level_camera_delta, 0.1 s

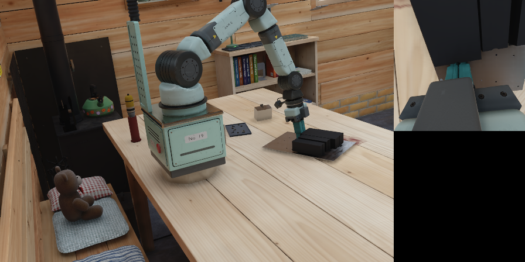R 344 599 1534, 13 99 -11, -67 1 -74, 6. Camera 622, -4 33 94, 99 11 0

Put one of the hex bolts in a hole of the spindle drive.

R500500500500500500515
